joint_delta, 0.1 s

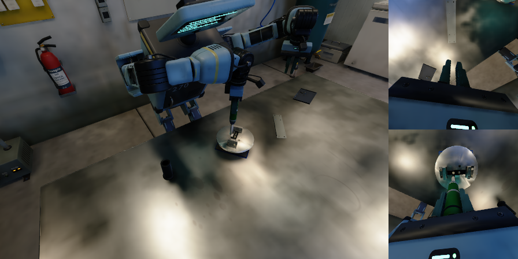R joints 144 7 -96 98 111 -85 43, 420 44 196, 0 -1 -100, 72 -69 0, 30. L joints 153 72 -95 116 -70 108 -10, 408 371 267, 0 0 -100, -83 -56 0, 13. Torso joints 332. Base. Camera 894 -411 674, -65 35 -68, 52 85 -5

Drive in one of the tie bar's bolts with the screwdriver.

R497501498502497505500471 L500500500499500500499500
